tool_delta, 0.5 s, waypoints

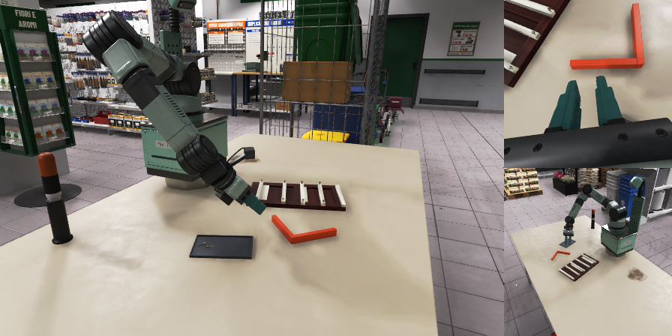R 14 372 793, 61 72 33, 48 0 -88, 24. Camera 450, 0 32 95, 100 0 0

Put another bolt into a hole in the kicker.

R388515418496511504500
